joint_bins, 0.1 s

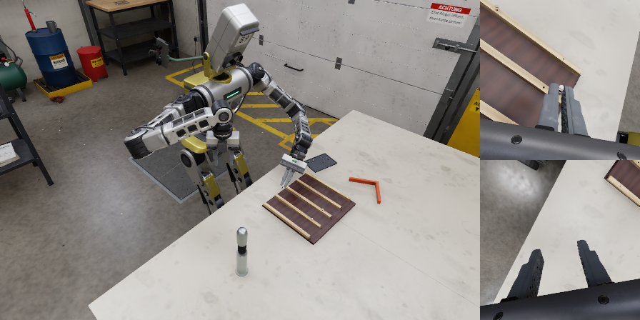R joints 102 72 -76 123 -72 109 -76, 328 -291 308, 0 0 -100, 76 65 0, 44. L joints 45 27 -60 94 -102 55 -23, 446 -41 89, 8 -75 -66, -95 -26 18, 6. Torso joints 399. Base. Camera 929 -897 1011, -51 59 -63, 76 65 0

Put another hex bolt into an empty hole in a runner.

128 128 128 128 128 128 128 103 127 121 124 121 123 121 117 0 128 128 128 128
